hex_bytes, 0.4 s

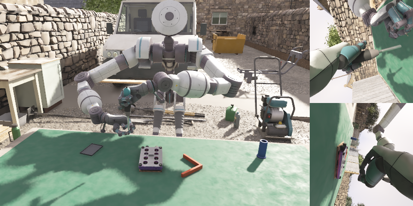R -145 565 1136, 39 23 -89, 91 -24 33, 0, tips 25 49 133, 28 67 136, 9 55 82. L -169 383 1048, -53 39 -75, 82 4 -56, 0, tips 85 -118 97, 30 -39 89, 7 -40 73. Base. Camera 689, 0 33 95, 100 0 0

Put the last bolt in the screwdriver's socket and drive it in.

8507457209C3949AB4FFF800800800800800800800800800800800800800800800FFF800800800800800800800800800800800800
